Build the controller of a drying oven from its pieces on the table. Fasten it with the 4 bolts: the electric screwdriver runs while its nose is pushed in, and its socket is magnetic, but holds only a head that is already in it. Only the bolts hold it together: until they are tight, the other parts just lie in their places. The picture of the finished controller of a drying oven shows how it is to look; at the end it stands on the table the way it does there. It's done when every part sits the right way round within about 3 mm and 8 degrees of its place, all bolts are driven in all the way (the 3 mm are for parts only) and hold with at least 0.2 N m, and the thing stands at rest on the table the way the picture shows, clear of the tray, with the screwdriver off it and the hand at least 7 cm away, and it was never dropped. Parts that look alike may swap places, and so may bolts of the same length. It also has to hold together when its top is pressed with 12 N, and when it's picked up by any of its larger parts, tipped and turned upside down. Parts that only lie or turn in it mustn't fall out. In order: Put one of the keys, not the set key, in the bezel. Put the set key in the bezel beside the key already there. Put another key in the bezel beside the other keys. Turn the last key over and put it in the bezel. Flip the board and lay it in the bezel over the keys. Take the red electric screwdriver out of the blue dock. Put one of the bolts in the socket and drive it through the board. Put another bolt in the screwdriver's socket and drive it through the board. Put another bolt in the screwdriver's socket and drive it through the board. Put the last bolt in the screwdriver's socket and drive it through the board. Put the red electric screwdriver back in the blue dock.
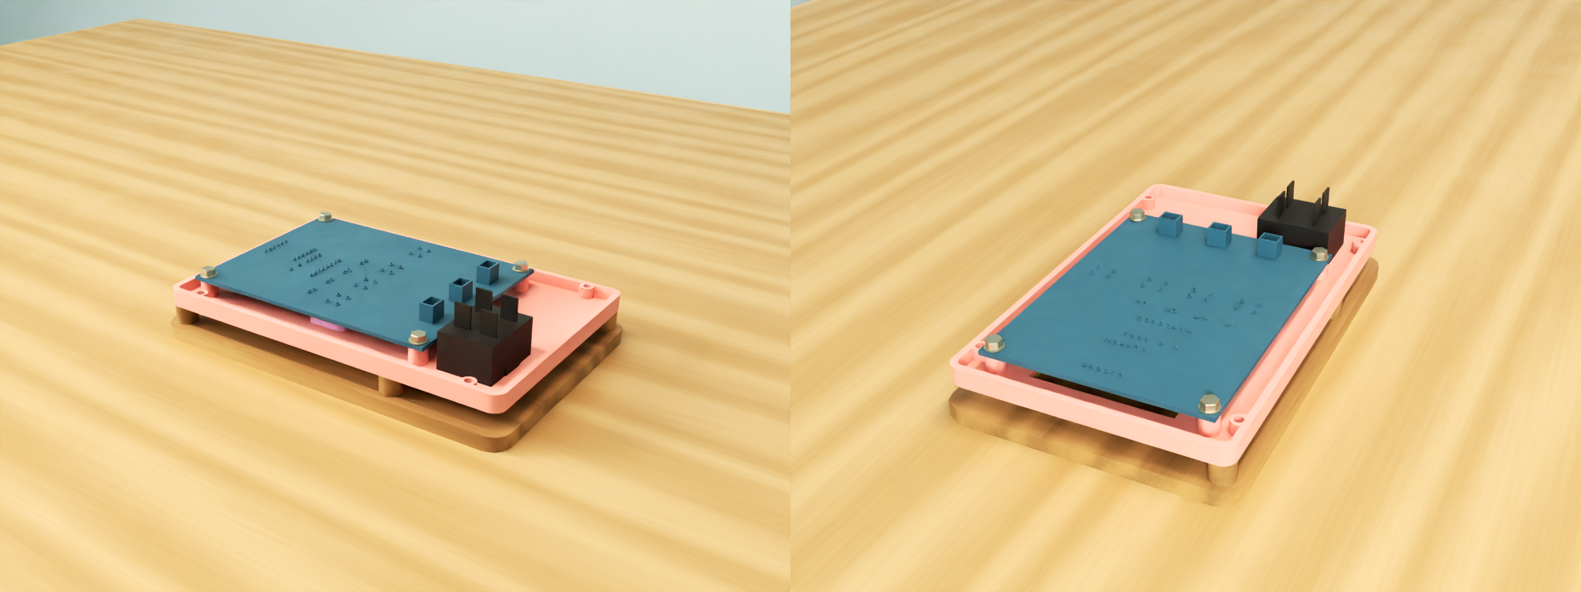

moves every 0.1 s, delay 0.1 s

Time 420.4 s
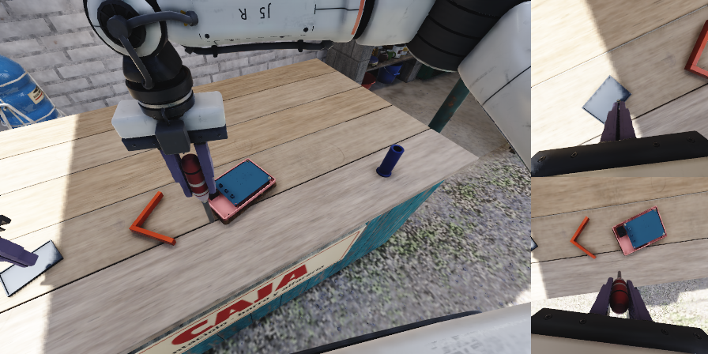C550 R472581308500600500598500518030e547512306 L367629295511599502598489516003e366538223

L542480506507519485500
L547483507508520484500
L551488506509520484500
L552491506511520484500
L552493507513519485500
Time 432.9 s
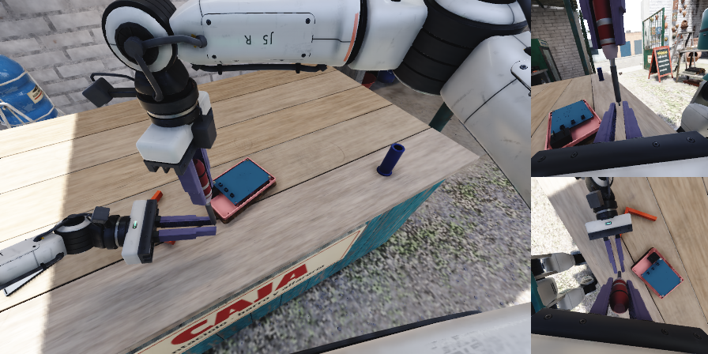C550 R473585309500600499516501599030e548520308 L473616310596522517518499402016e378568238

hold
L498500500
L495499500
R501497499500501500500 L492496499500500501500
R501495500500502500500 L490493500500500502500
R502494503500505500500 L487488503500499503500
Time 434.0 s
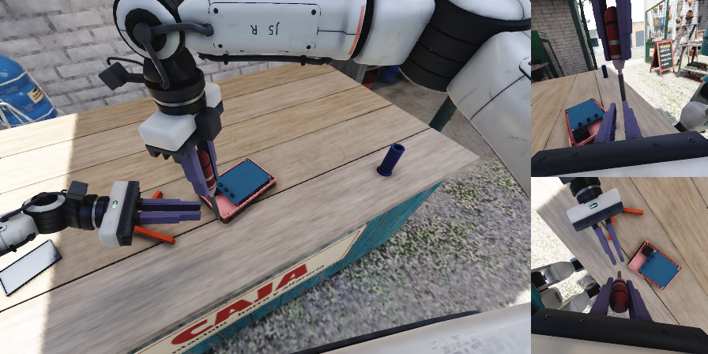C550 R475584314500600499537501593030e550519308 L465607316593530519520499402006e375560239

R507510521501528500500 L509497540498498509500
R507510522500529500500 L513507541498497509500e520491537
R507511522500529500500 L516515540498497508500
R507512520500528500500 L517521536499497508500
R506513518501526500500 L516525530499497508500
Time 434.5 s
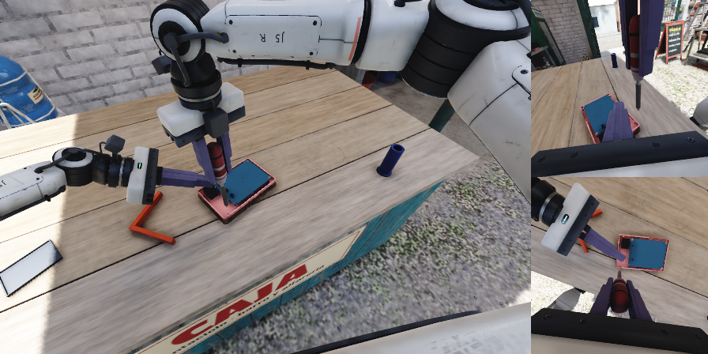C550 R478590325499600499579501561030e551521308 L470608337587545520524498403000e385556257

R504511516501524500500 L514526523499497507500
R503509513500520500500 L512524516499498506500
R503506510500515500500 L510521510499498505500
R502504506500510500500 L507515507500498504500
R501502504501506500500 L504509504
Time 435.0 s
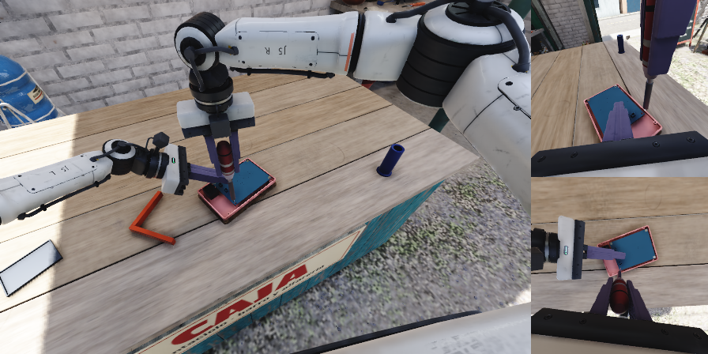C550 R480596334499600500597501524030e552524309 L478621349580556522528498404000e397558268

L502504501
hold
R500499500500500500500
hold
hold
hold
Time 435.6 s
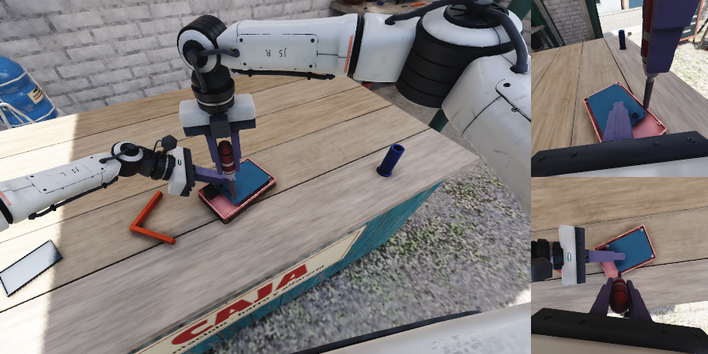C550 R481597335499600501598500518030e552525309 L479624350579557523529499404000e399559269

hold
hold
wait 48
R500501500
R500504499
R500506499
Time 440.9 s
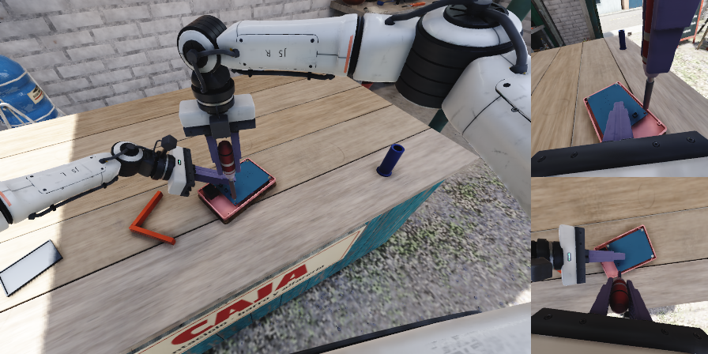C550 R481597335499600501598501519030e552525309 L479624350579557523529499404000e399559269

R501506499 L499501500
R501505499 L499503500
R500504500 L500505500
R500503500 L502507500
R500502500 L502508501
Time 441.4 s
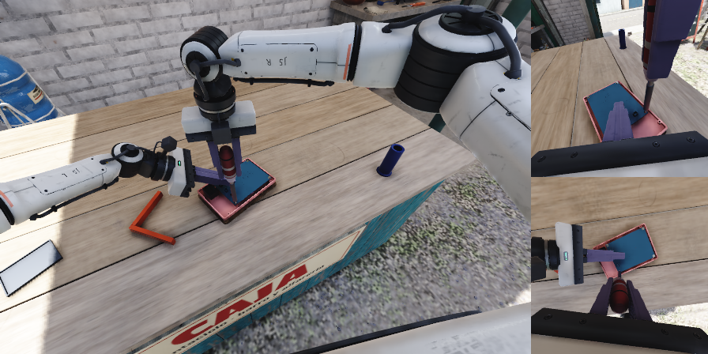C550 R481600334499600501598500519030e552526309 L479625350579557523529499404000e399560269

R500501499 L501508501
R500501499 L500508501
L500506500
R500500500499500500500 L500504500500500501500
R500500500
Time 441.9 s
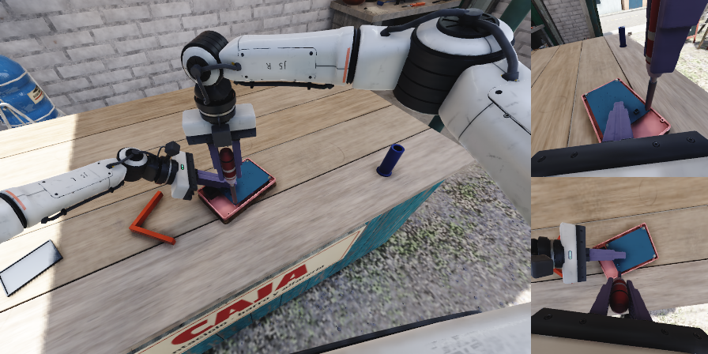C550 R481601334499600501598500519030e552527309 L480628351579556523529499404000e401562270

hold
hold
hold
R500500500
R500503500
R500505500
